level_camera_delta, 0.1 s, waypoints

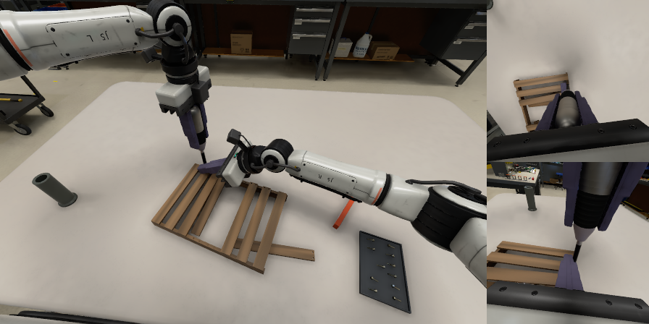R -123 460 386, -77 56 32, 38 0 93, 0. L -119 347 398, 2 100 2, 38 -3 92, 36. Base. Head 6 48. Camera 508, 0 74 67, 100 0 0

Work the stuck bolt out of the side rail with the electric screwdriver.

R510530502496502492500 L497503495507500498464 B500500500
